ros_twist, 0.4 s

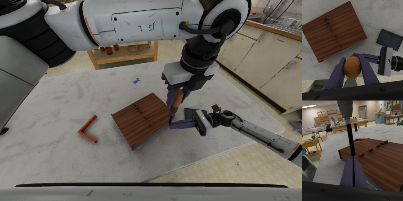R 375 -102 109, -6 98 -19, 95 0 -30, 2. L 387 -88 287, 15 6 -99, 35 -94 0, 37. Base. Head 0 50. Camera 147 0 577, 64 0 -77, 0 -100 0

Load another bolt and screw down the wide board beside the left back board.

right_twist: {linear: {x: 0.010, y: 0.001, z: -0.001}, angular: {x: 0.02, y: -0.61, z: 0.01}}
right_gripper: {position: 0.000}
left_twist: {linear: {x: -0.001, y: 0.000, z: 0.000}, angular: {x: 0.00, y: 0.00, z: 0.00}}
left_gripper: {position: 0.027}
cmd_vel: {linear: {x: 0.000, y: 0.000}, angular: {z: 0.000}}
head: {pan: 0.00, tilt: 0.00}
